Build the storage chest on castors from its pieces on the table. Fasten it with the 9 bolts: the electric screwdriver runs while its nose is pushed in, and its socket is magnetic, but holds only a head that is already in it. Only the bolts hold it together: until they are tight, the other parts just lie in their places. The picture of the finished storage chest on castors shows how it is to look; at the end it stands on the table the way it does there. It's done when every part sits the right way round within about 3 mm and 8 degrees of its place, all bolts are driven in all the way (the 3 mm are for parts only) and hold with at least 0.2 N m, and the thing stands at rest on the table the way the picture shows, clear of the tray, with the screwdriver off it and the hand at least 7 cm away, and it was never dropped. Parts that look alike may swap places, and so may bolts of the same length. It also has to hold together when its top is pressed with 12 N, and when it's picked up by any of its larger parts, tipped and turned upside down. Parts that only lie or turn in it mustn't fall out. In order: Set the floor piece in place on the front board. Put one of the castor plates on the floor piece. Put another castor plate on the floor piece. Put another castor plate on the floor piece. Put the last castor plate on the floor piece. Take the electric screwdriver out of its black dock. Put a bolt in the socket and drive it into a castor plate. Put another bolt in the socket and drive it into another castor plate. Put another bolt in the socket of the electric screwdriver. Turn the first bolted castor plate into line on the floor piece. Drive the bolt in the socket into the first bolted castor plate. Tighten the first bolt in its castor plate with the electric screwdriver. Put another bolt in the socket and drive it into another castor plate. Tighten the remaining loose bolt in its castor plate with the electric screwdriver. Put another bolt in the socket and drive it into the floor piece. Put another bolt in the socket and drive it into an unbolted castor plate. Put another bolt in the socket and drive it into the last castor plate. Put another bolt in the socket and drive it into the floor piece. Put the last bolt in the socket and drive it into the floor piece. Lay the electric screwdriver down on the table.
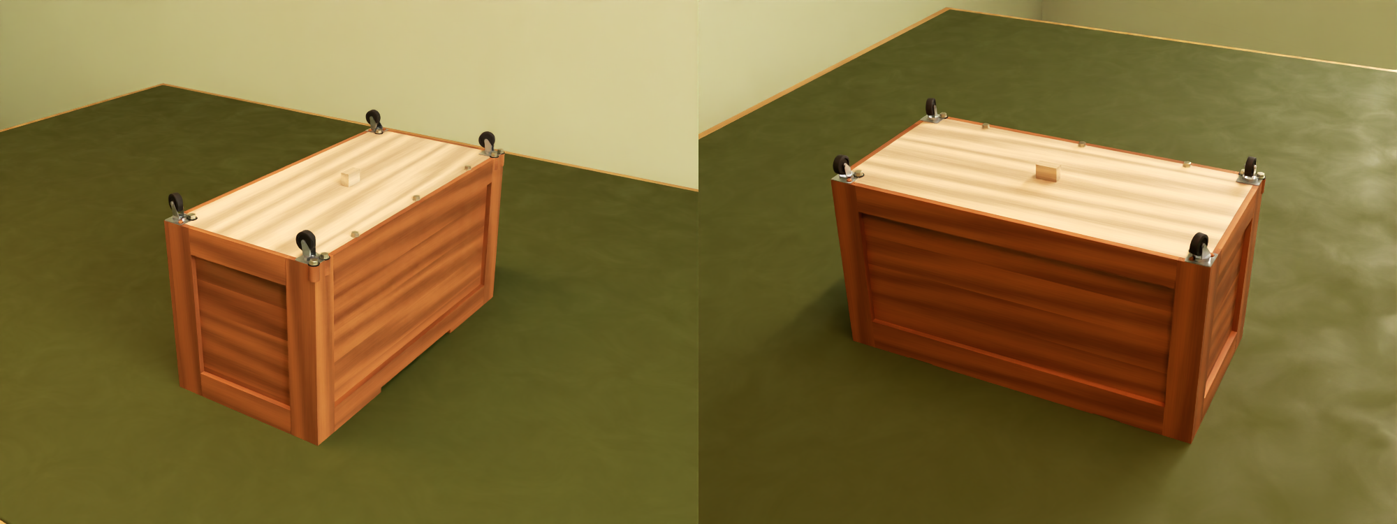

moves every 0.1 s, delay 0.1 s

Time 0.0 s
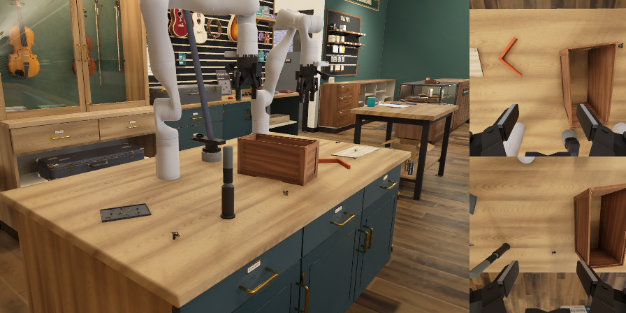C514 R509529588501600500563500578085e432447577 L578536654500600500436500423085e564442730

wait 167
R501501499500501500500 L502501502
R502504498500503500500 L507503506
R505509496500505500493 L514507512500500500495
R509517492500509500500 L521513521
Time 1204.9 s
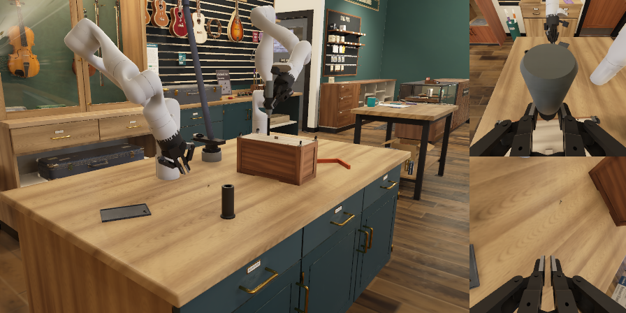C514 R455583542526588538589462526008e378479556 L534535620451564442423499564030e532441720

R476514483486488504500e487506505
R476513482486488505500e488506504
R475512483486487505500
R475511483486487505500
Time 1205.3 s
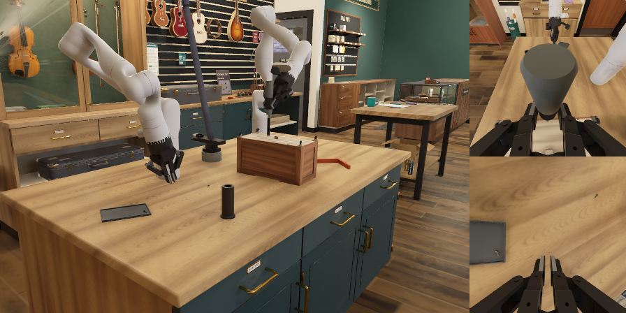C514 R444589535516596523583474549008e373481558 L534535620451564442423499564030e532441720

R475512483487487506505
R476514483488488507500
R477517483488488507500
R480520488490490506500
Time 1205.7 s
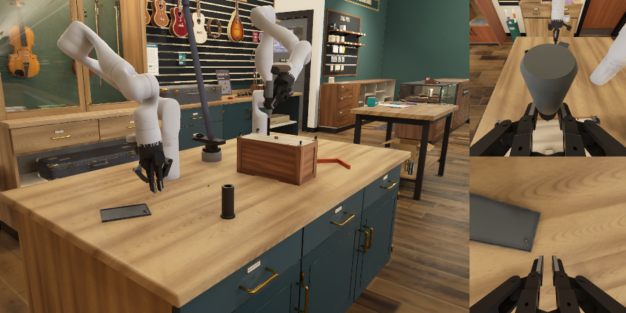C514 R434595527505600508574491567013e373479560 L534535620451564442423499564030e532441720

R486522493494493504497
R493520497497496502500
R498515500
R500508500
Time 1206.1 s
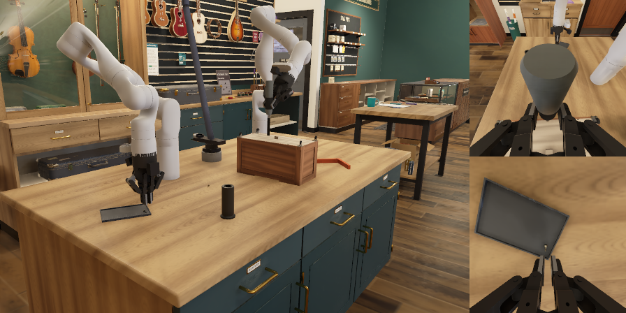C514 R429603524500600500568500574010e372481558 L534535620451564442423499564030e532441720

hold
hold
hold
hold
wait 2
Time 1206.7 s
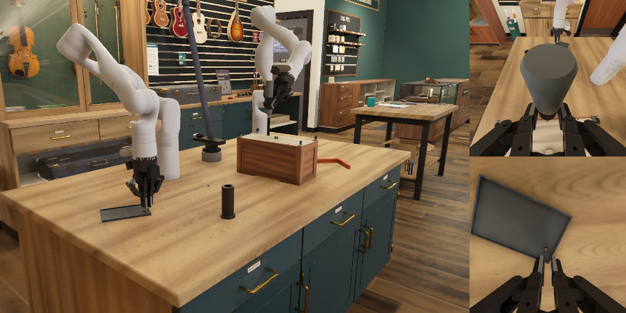C514 R429604524500600500568500574010e373482558 L534535620451564442423499564030e532441720

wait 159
R500500501 L500498500
R501502501500502500500 L500494500
R502504502500503500500 L499487498
R503507502500503499500 L495480489500499500500
R503509503500503499500 L489475479500498500500
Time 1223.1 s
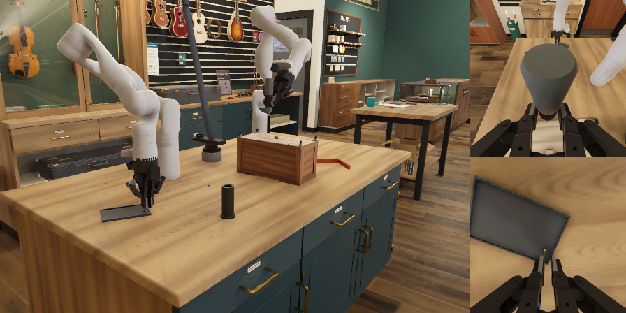C514 R430606525500600500570500571010e373482557 L534530618451564441423499564030e532440722

R502509502 L481475469500497500500
R501506501 L476476463500496500500
R496503500 L475477461500495500500e485504489
R492502500 L476475461499495500500
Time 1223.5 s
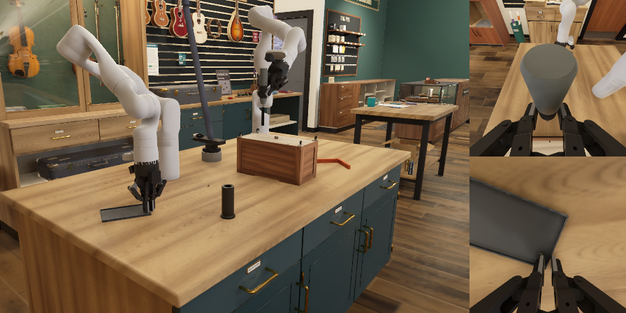C514 R430608525501600500571500570010e373483556 L525521604454565439420499559030e528441719

R487502501 L477475463499495500500
R486502502 L478479465499496500500
R488502502 L482484470499496500500
R492501501 L488492476
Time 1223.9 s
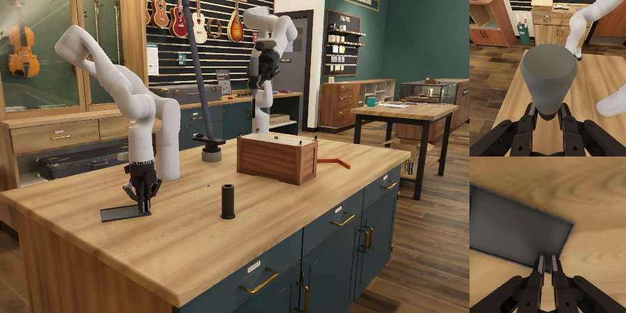C514 R426608526501600500571500570010e370483559 L516512589458565437416499554030e522444714

R494495500 L494500486499498501500
R496490499 L498505495
R496487496
R496491496 L500501501
